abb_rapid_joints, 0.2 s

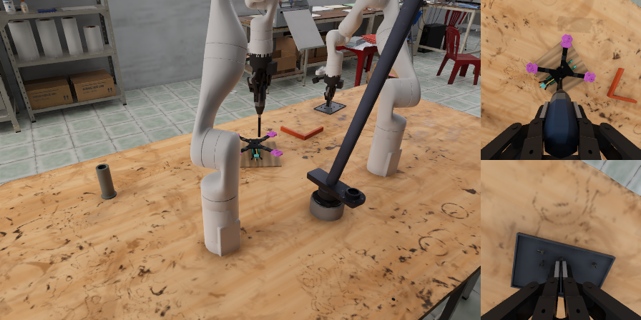R joints -33 54 -11 77 12 50 45, 572 -592 788, 0 0 -100, 44 -90 0, 2. L joints 53 24 8 87 -4 69 -68, 376 -20 1008, 0 -1 -100, 40 -92 1, 34. Camera -542 664 1433, 72 -47 -52, -55 -84 0
T_ROB_R: MoveAbsJ [-33.3,53.6,-11.3,77.3,11.7,50.3,45.2], vmax, fine, tool0;
T_ROB_R: g_MoveTo 1.7;
T_ROB_L: MoveAbsJ [52.8,24.5,7.9,86.6,-4.0,68.7,-67.7], vmax, fine, tool0;
T_ROB_L: g_MoveTo 33.8;

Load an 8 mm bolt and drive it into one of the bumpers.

T_ROB_R: MoveAbsJ [-33.4,53.0,-11.3,77.3,11.6,50.9,45.2], vmax, fine, tool0;
T_ROB_R: g_MoveTo 0.0;
T_ROB_L: MoveAbsJ [52.8,24.4,7.9,86.5,-4.0,68.8,-67.7], vmax, fine, tool0;
T_ROB_L: g_MoveTo 24.0;
